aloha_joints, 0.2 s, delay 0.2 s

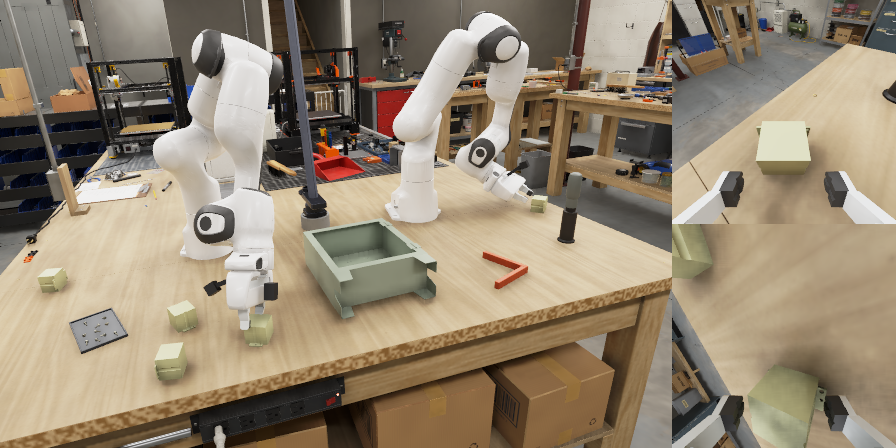R joints 49 36 -42 141 -39 -11 -189, 567 -290 40, 38 -18 -91, -82 39 -42, 68. L joints -44 29 -42 159 133 78 13, 158 741 50, 70 57 -44, 63 -77 0, 68. Camera 1413 -333 582, -89 26 -37, 30 95 -5
[-0.760, 0.500, -0.742, 2.776, 2.314, 1.365, 0.235, 0.85, 0.850, 0.631, -0.737, 2.454, -0.674, -0.197, -3.299, 0.85]

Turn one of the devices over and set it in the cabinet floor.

[-0.760, 0.500, -0.742, 2.776, 2.314, 1.365, 0.233, 0.85, 0.849, 0.631, -0.737, 2.454, -0.675, -0.197, -3.298, 0.72]
